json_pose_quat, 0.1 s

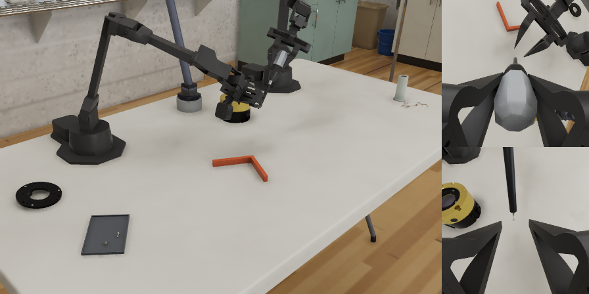R 368 -36 134, -2 73 -68, 100 3 1, 37. L 361 81 243, 3 -57 -82, -78 -52 34, 33. Camera 1310 -1138 703, -63 63 -45, 70 71 2
{"right": {"position": [0.368, -0.036, 0.134], "rotation": [0.283, -0.637, -0.661, -0.279], "gripper": 0.037}, "left": {"position": [0.361, 0.081, 0.243], "rotation": [0.265, 0.860, -0.412, 0.142], "gripper": 0.033}}

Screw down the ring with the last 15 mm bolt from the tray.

{"right": {"position": [0.381, -0.061, 0.142], "rotation": [0.265, -0.632, -0.669, -0.286], "gripper": 0.056}, "left": {"position": [0.354, 0.075, 0.244], "rotation": [0.249, 0.848, -0.448, 0.135], "gripper": 0.029}}
